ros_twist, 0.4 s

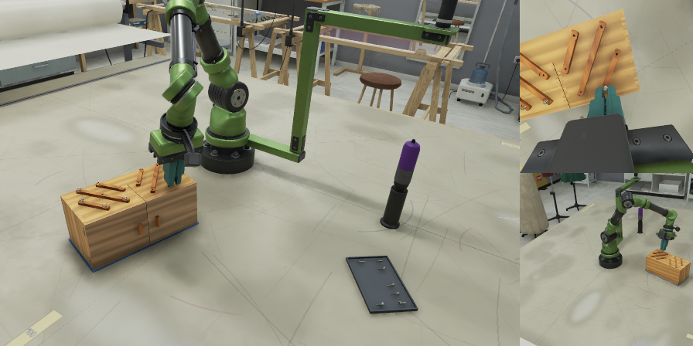R 346 100 903, -10 -26 -96, -93 36 0, 6. Camera 879 607 1348, -75 -42 -51, -52 85 6

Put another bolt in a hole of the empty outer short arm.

twist: {linear: {x: 0.000, y: 0.000, z: -0.009}, angular: {x: 0.00, y: 0.00, z: 0.00}}
gripper: {position: 0.000}
